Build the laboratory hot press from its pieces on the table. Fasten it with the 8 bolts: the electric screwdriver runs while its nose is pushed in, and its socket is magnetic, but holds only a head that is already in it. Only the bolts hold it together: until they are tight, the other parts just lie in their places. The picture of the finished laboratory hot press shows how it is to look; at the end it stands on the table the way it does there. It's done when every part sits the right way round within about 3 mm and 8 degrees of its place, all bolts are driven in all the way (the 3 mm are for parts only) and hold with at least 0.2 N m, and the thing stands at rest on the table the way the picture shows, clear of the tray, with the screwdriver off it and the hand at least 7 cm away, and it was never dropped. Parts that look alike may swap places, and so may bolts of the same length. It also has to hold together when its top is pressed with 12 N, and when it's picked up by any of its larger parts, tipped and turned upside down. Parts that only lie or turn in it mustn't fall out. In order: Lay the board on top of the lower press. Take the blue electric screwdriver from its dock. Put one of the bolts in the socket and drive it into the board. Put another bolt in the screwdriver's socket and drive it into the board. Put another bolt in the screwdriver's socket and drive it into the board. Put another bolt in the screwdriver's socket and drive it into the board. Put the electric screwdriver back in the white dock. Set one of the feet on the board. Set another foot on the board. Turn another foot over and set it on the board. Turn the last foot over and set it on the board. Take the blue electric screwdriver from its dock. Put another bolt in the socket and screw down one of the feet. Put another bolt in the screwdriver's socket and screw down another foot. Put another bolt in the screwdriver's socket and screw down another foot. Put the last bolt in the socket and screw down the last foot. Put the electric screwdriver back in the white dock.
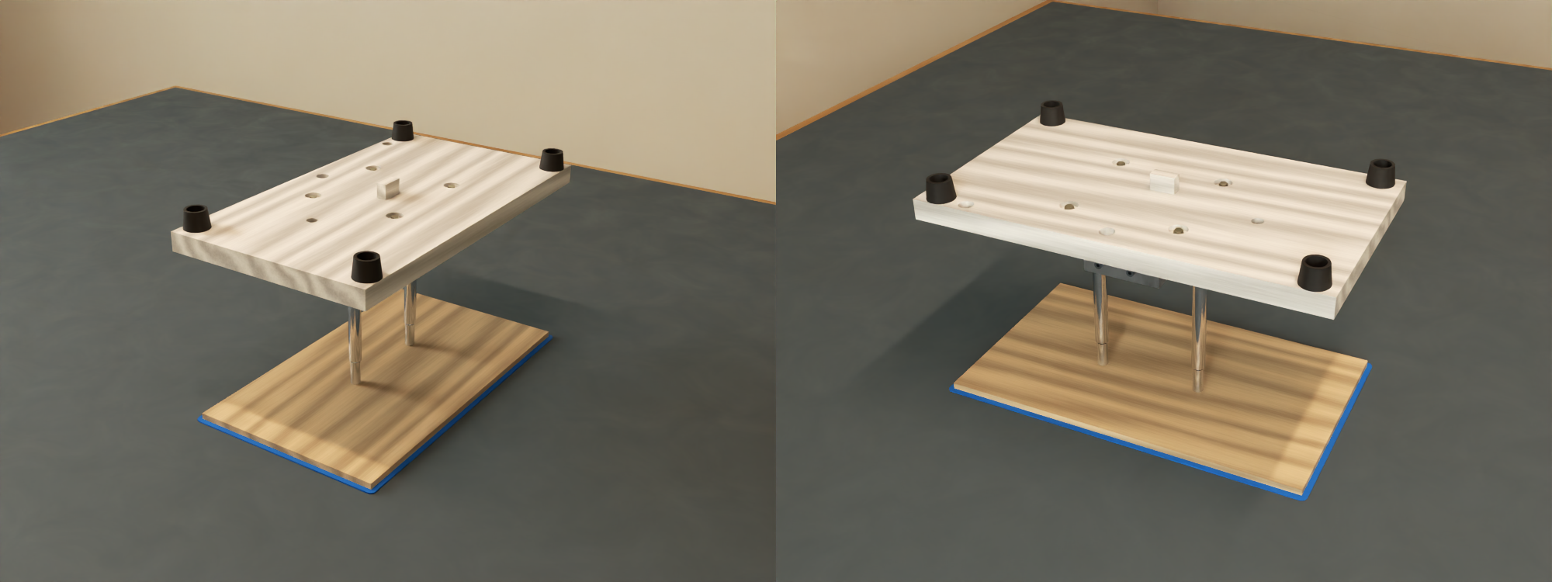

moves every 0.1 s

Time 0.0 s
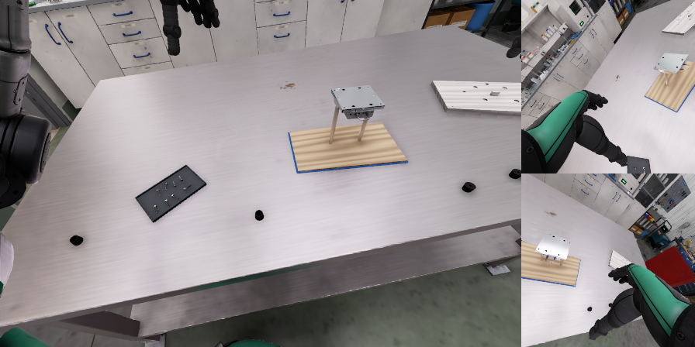C549 R582540321500600500533500595096t515488623i521606624m504606625r487607622l472604602e612541240 L469529348500600500467500405096t515512623i521394624m504394625r487393622l472396602e409543303 E520536

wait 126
E502500
E519501
E545503
E570505
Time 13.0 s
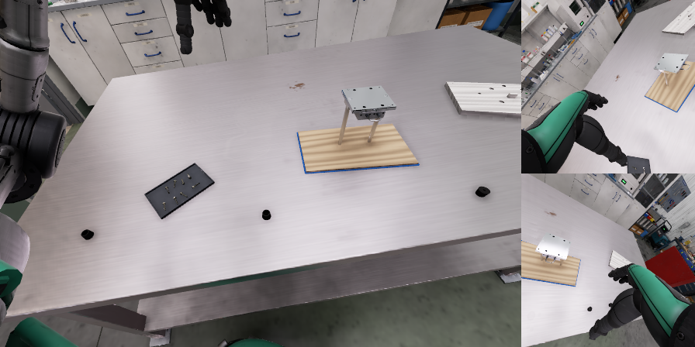C549 R585540318500600500536500593096t515488623i521606624m504606625r487607622l472604602e612541236 L474529349500600500464500407096t515512623i521394624m504394625r487393622l472396602e411543306 E524536

E576505
E559504
hold
hold
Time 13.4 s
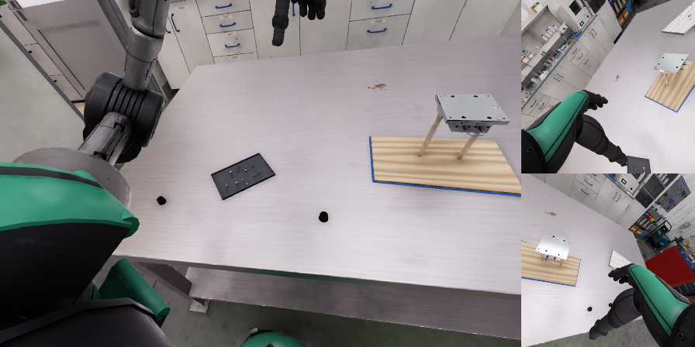C547 R607539289500600500561500579096t515488623i521606624m504606625r487607622l472604602e610540203 L510528350500600500439500421096t515512623i521394624m504394625r487393622l472396602e438542327 E539537

hold
hold
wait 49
E498500
E484500
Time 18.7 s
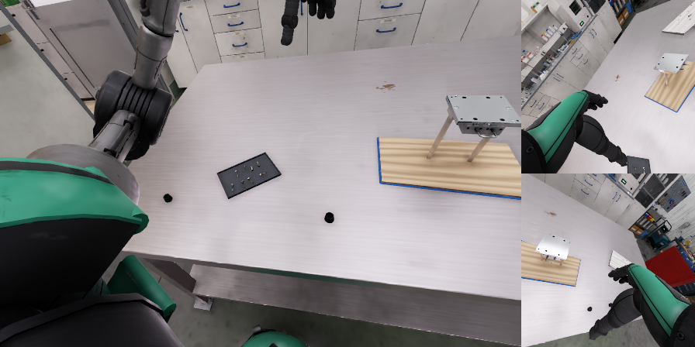C547 R611539289500600500563500578096t515488623i521606624m504606625r487607622l472604602e612540202 L515528352500600500437500422096t515512623i521394624m504394625r487393622l472396602e443542331 E540537

E458500
E426500
E394500
E368500
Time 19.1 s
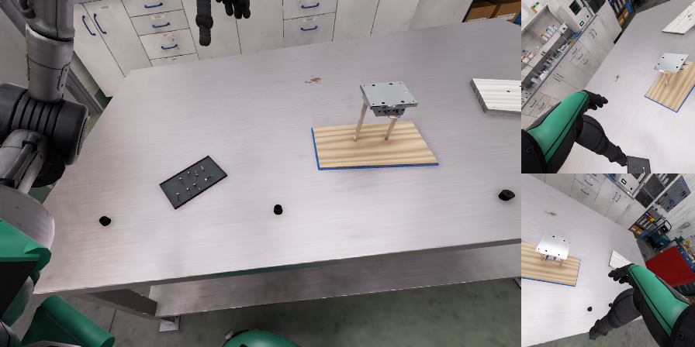C550 R590539313500600500541500591096t515488623i521606624m504606625r487607622l472604602e612540229 L481528350500600500459500409096t515512623i521394624m504394625r487393622l472396602e416543311 E521537

E350500
E342500
E345500
E357500
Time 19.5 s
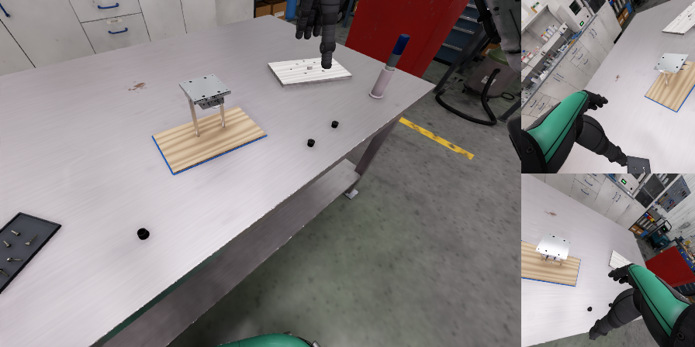C550 R522540351500600500480500598096t515488623i521606624m504606625r487607622l472604602e589541297 L412529318500600500520500402096t515512623i521394624m504394625r487393622l472396602e382543248 E483537

E378500
E407500
E442500
hold
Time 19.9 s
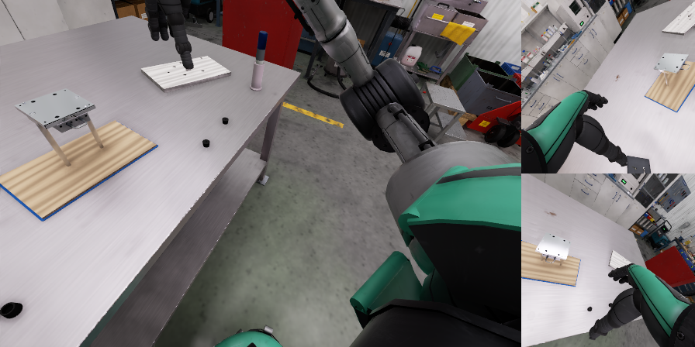C548 R471538350500600500442500581096t515488623i521606624m504606625r487607622l472604602e555539328 L384527275500600500558500419096t515512623i521394624m504394625r487393622l472396602e385542199 E461537

hold
hold
hold
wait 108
R500498499 L500498499
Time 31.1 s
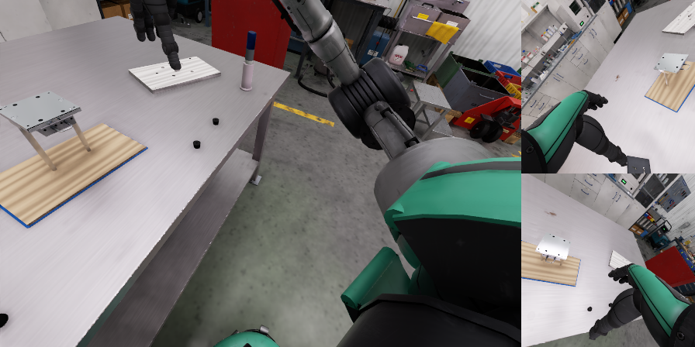C548 R467538349500600500439500579096t515488623i521606624m504606625r487607622l472604602e551539330 L383527270500600500561500421096t515512623i521394624m504394625r487393622l472396602e387542195 E460537

R501490499e507483498 L501490499
R501480498501500501500e513467495 L502480498501500501500e506487504
R502473498e514459493 L502473498e508482505
R502476499e510462493 L502477498e509481503
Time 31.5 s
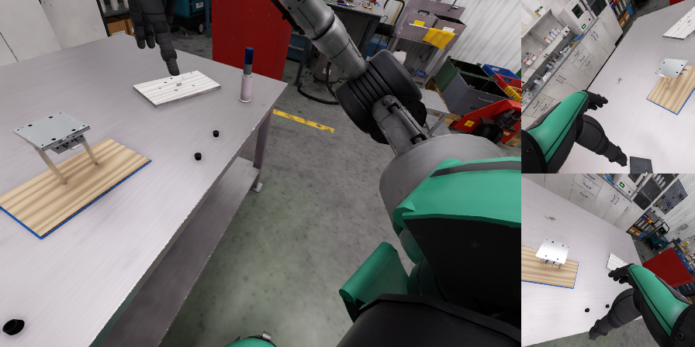C546 R465536351500600501438499578096t515488623i521606624m504606625r487607622l472604602e553534332 L382525271499600501562501422096t515512623i521394624m504394625r487393622l472396602e389543198 E460537

R500481501e508468493 L499482500e508482502
R499490502499500499500e505477495 L498489502499500499500
R499499502 L498498503e504498505
R499502502
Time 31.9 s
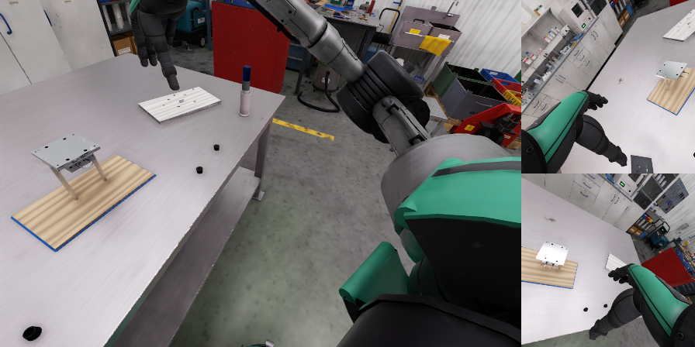C545 R459543352501600500437501577096t515488623i521606624m504606625r487607622l472604602e549535332 L377532271500600500564500423096t515512623i521394624m504394625r487393622l472396602e388548198 E460537

hold
hold
hold
L501499499
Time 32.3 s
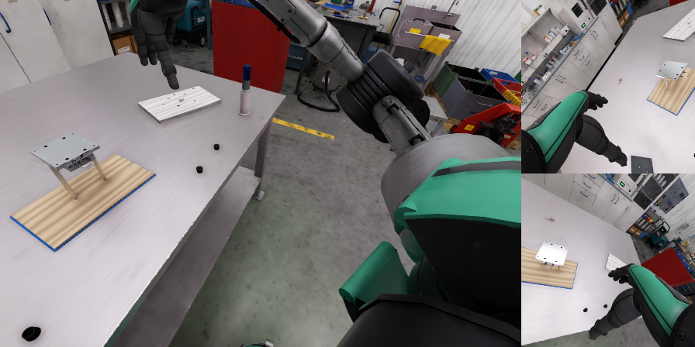C545 R459542352501600500437500577096t515488623i521606624m504606625r487607622l472604602e550535332 L377531271500600500564500423096t515512623i521394624m504394625r487393622l472396602e388548198 E460537

R500499499
hold
hold
B502496504
B505487513
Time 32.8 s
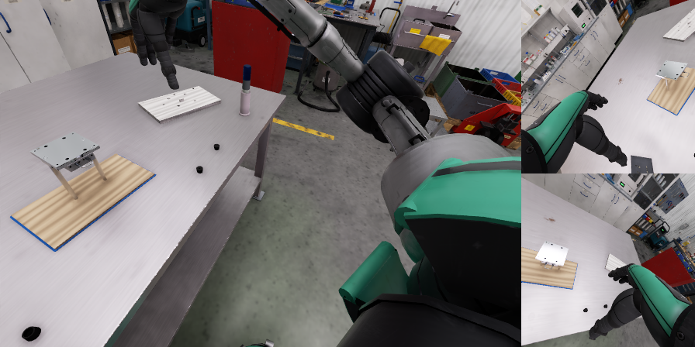C545 R459542352501600500436500577096t515488623i521606624m504606625r487607622l472604602e549535332 L377532270500600500564500423096t515512623i521394624m504394625r487393622l472396602e388549198 E460537

B509476523
B514466533
B518458542
B521450550
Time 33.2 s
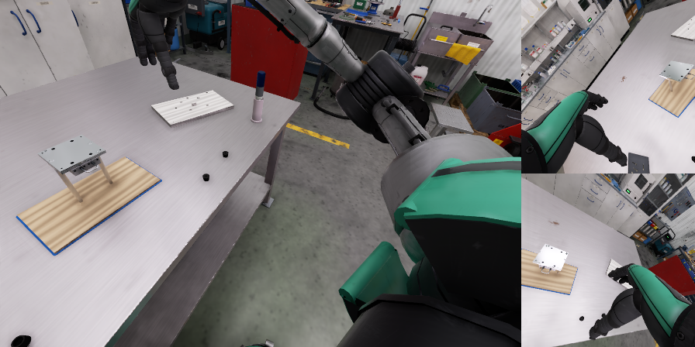C544 R458541353500600500436500577096t515488623i521606624m504606625r487607622l472604602e548534337 L376531272500600500564500423096t515512623i521394624m504394625r487393622l472396602e389548200 E460537

B524445556
B527441560
B527439561
B527438561
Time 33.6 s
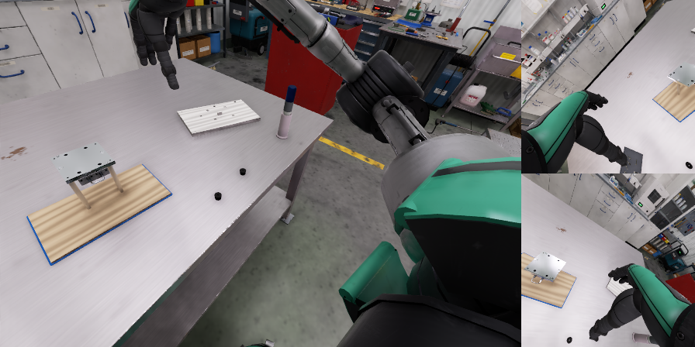C543 R456542356500600500433500574096t515488623i521606624m504606625r487607622l472604602e548534340 L379531271500600500567500426096t515512623i521394624m504394625r487393622l472396602e393548200 E460537

B526441560
B525445556
B521451549
B518458542
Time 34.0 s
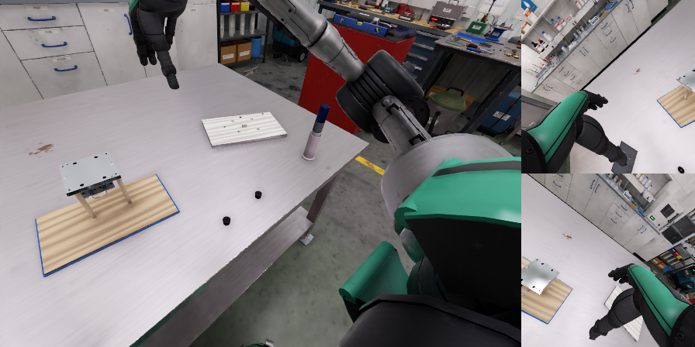C544 R458542357500600500436500576096t515488623i521606624m504606625r487607622l472604602e548534337 L377531274500600500565500424096t515512623i521394624m504394625r487393622l472396602e388548202 E460537

B514467533
B509477523
B504488512
hold
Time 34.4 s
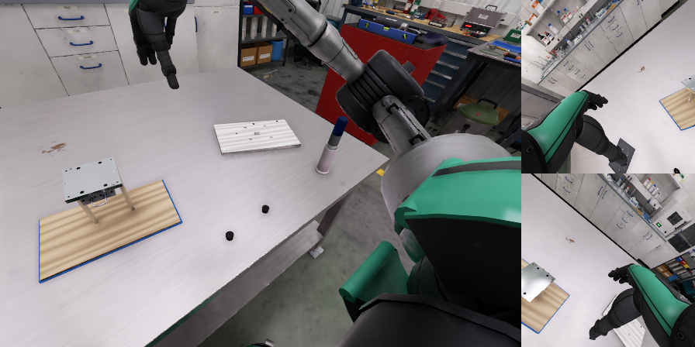C545 R461543353500600500436501577096t515488623i521606624m504606625r487607622l472604602e551535332 L379532272500600500564500423096t515512623i521394624m504394625r487393622l472396602e390549199 E460537

hold
hold
hold
hold
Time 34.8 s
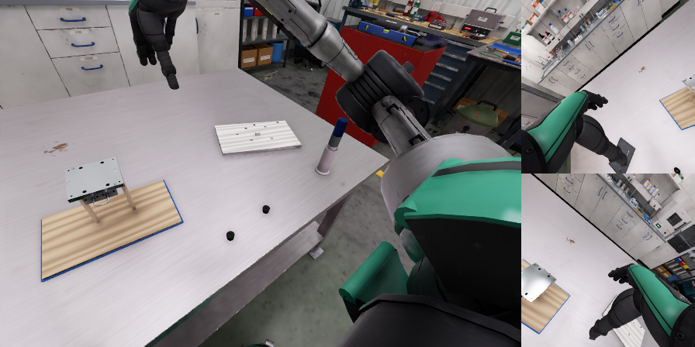C545 R459541355501600500437500577096t515488623i521606624m504606625r487607622l472604602e550534334 L378530273500600500564500423096t515512623i521394624m504394625r487393622l472396602e388548201 E460537

hold
hold
hold
hold
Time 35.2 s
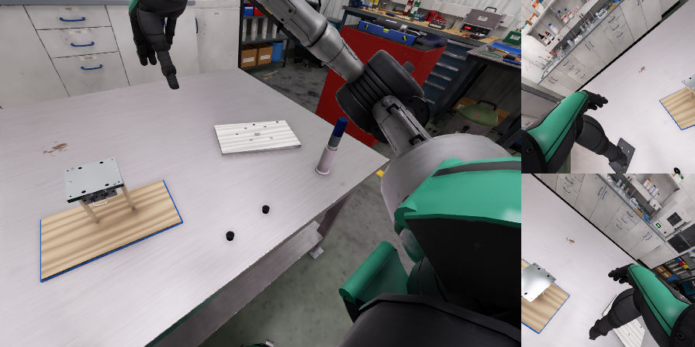C545 R461543353500600500436500577096t515488623i521606624m504606625r487607622l472604602e551535333 L379532272500600500564500423096t515512623i521394624m504394625r487393622l472396602e390549199 E460537

hold
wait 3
E501500
E515502
E537505
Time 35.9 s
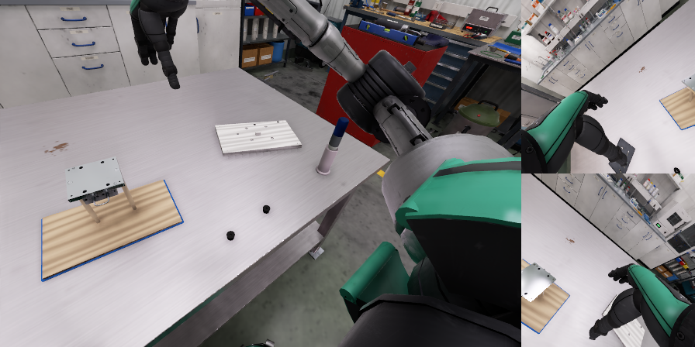C545 R461543353500600500437500577096t515488623i521606624m504606625r487607622l472604602e552535333 L380532272500600500563500423096t515512623i521394624m504394625r487393622l472396602e390549200 E461537

E556508
E557508
hold
hold
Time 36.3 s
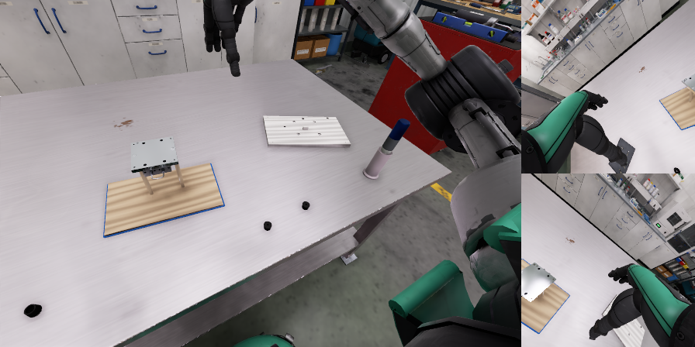C547 R482541364500600500454500589096t515488623i521606624m504606625r487607622l472604602e566533326 L385530301500600500546500411096t515512623i521394624m504394625r487393622l472396602e381547228 E473539

hold
hold
hold
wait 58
R497501499499500502500
